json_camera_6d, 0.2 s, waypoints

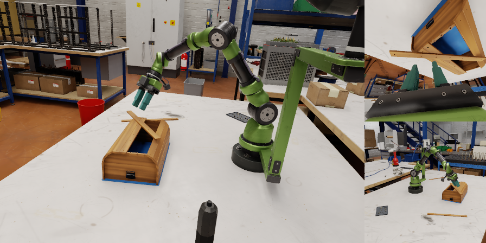R -180 -67 1007, -44 90 -5, 75 33 -57, 36. Camera 493, 7 -93 -37
{"arm": {"position": [-0.180, -0.067, 1.007], "rotation": [0.496, 0.290, 0.819, 0.750, 0.333, -0.572], "gripper": 0.036}}

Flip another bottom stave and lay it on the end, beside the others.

{"arm": {"position": [-0.175, -0.065, 0.991], "rotation": [0.337, 0.088, 0.937, 0.877, 0.334, -0.347], "gripper": 0.036}}
